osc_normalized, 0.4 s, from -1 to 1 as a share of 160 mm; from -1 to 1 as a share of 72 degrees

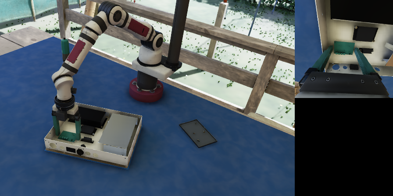R 469 -56 28, 3 2 -100, -35 94 1, 73. Camera 969 546 768, -71 -39 -58, -54 84 9

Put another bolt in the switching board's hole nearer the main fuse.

[0.001, 0.002, 0.227, 0.000, 0.000, 0.000, -0.82]
